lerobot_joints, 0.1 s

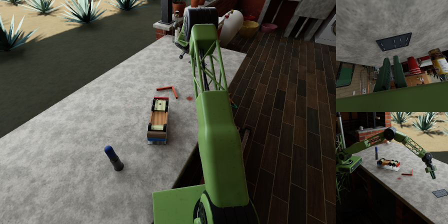R joints 4 59 67 -56 37 -91, 1175 -195 112, 42 -52 -74, 79 62 1, 10. Torso joints 580. Base. Head -8 48. Camera 18 184 740, 66 -9 -74, -14 -99 0
{"j1.pos": 3.9, "j2.pos": 58.6, "j3.pos": 66.8, "j4.pos": -55.7, "j5.pos": 36.6, "j6.pos": -91.0, "grip.pos": 10, "t1.pos": 580.0, "forward.pos": 0.0, "left.pos": 0.0, "turn_left.pos": 0.0, "pan.pos": -7.9, "tilt.pos": 48.0}

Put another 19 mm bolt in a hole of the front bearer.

{"j1.pos": 4.4, "j2.pos": 63.1, "j3.pos": 61.1, "j4.pos": -64.6, "j5.pos": 36.3, "j6.pos": -85.7, "grip.pos": 10, "t1.pos": 580.0, "forward.pos": 0.0, "left.pos": 0.0, "turn_left.pos": 0.0, "pan.pos": -7.8, "tilt.pos": 48.0}
